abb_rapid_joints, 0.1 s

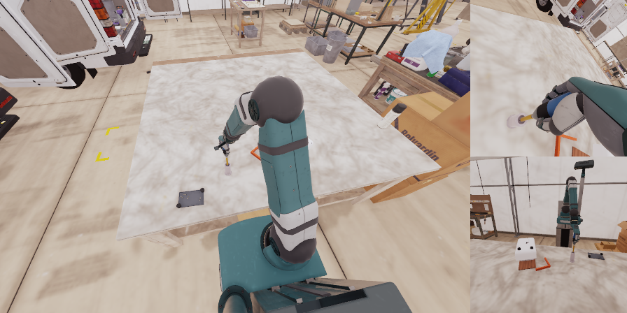R joints -12 29 117 5 -5, 553 120 225, -12 -8 -99, 95 28 -14, 28, tips 15 26 124, 24 69 125, 5 69 124. Torso joints 720. Base. Camera 13 161 903, 59 -10 -80, -17 -99 0
MoveAbsJ [-12.3,29.0,117.4,4.5,-5.0], vmax, fine, tool0;
g_MoveTo 28.1;
Set_thumb [14.7,25.6,123.9];
Set_index [23.9,68.6,125.2];
Set_middle [5.5,68.7,124.4];
Set_torso [720.3];
Set_base [0.0,0.0,0.0];

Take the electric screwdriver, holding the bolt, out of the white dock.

MoveAbsJ [-11.1,25.2,114.6,11.2,-4.7], vmax, fine, tool0;
g_MoveTo 13.2;
Set_thumb [17.9,53.5,114.0];
Set_index [21.8,53.6,121.1];
Set_middle [5.4,56.5,119.8];
